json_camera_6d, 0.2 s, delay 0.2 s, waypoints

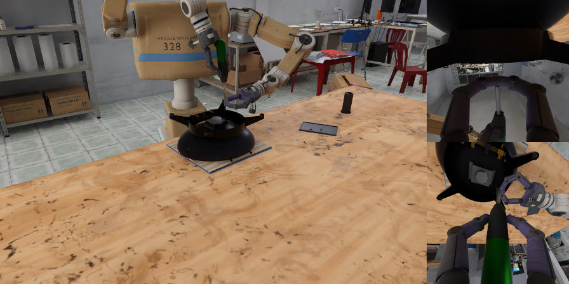R 32 -249 1123, 41 86 30, 54 -49 68, 26, tips 0 -22 146, 0 21 146. L 55 -133 1196, -73 45 -52, 67 32 -67, 0, tips 0 4 130, 0 -4 130. Base. Camera 542, 0 -90 -43
{"right": {"position": [0.032, -0.249, 1.123], "rotation": [-0.733, 0.121, 0.669, 0.541, -0.493, 0.681], "gripper": 0.026, "thumb": [0.000, -0.022, 0.146], "index": [0.000, 0.021, 0.146]}, "left": {"position": [0.055, -0.133, 1.196], "rotation": [0.134, 0.835, 0.534, 0.669, 0.321, -0.670], "gripper": 0.000, "thumb": [0.000, 0.004, 0.130], "index": [0.000, -0.004, 0.130]}, "base": [0.000, 0.000, 0.000]}

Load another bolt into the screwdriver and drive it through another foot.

{"right": {"position": [0.038, -0.264, 1.132], "rotation": [-0.738, 0.125, 0.663, 0.533, -0.495, 0.686], "gripper": 0.012, "thumb": [0.000, 0.006, 0.133], "index": [0.000, -0.018, 0.124]}, "left": {"position": [0.076, -0.138, 1.192], "rotation": [0.303, 0.829, 0.470, 0.625, 0.200, -0.754], "gripper": 0.000, "thumb": [0.000, -0.007, 0.122], "index": [0.000, 0.013, 0.118]}, "base": [0.000, 0.000, 0.000]}
